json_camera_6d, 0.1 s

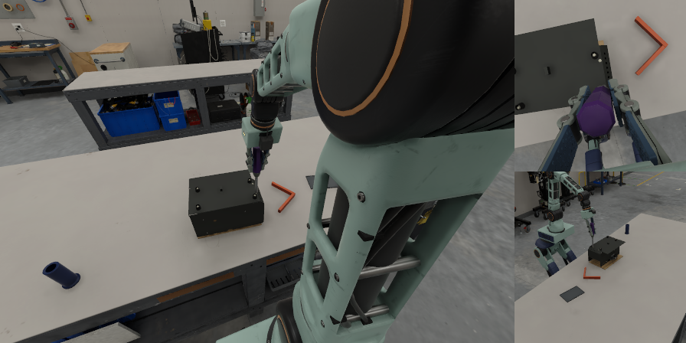R -3 -22 642, -9 58 81, 95 -20 25, 27. Base. Camera 691, 0 -76 -65
{"arm": {"position": [-0.003, -0.022, 0.642], "rotation": [-0.311, -0.788, 0.532, 0.946, -0.203, 0.252], "gripper": 0.027}, "base": [0.000, 0.000, 0.000]}

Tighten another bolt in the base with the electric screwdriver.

{"arm": {"position": [-0.003, -0.020, 0.643], "rotation": [-0.311, -0.788, 0.532, 0.946, -0.203, 0.252], "gripper": 0.000}, "base": [0.000, 0.000, 0.000]}
